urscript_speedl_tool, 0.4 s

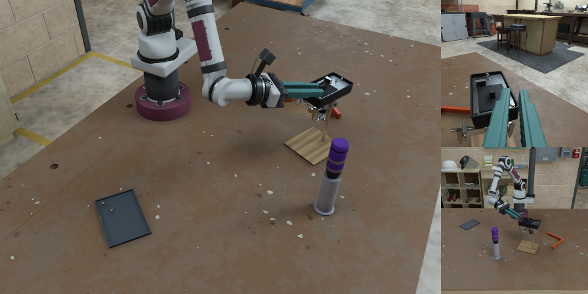R 224 538 821, 92 21 32, 31 8 -95, 11. Camera 767, 0 66 75, 100 -1 0

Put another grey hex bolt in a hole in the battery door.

speedl(in_tool([-0.093, 0.030, -0.194, -0.32, -0.45, 0.56]), a=5)
rq_move(200)
